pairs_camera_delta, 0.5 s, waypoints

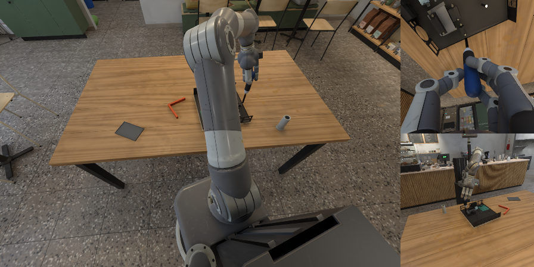R 274 -299 844, 33 51 80, 24 -86 45, 25, tips 0 -17 175, 30 5 173, 0 32 180, -30 6 174. Base. Head -22 57. Camera 781, 0 -55 -84

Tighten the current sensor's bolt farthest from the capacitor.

position x=-5 y=+7 z=+13 rotation rx=-0.5 ry=-0.4 rz=+0.3 grip=-15 thumb thumb_x=+0 thumb_y=+18 thumb_z=-8 index index_x=+0 index_y=+0 index_z=+0 middle middle_x=+0 middle_y=-32 middle_z=-11 ring ring_x=+0 ring_y=+0 ring_z=-1 | head pan=+0.1 tilt=+0.0
